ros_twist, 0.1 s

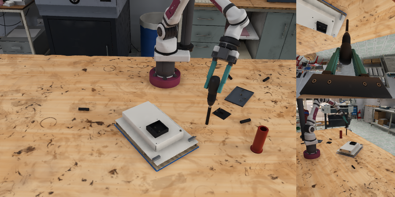R 487 151 285, 49 -30 -82, 51 86 -1, 36. Camera 1276 -46 815, -80 -3 -60, -4 100 0

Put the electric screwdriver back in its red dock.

twist: {linear: {x: 0.020, y: 0.221, z: 0.033}, angular: {x: 0.02, y: 0.01, z: 0.52}}
gripper: {position: 0.001}
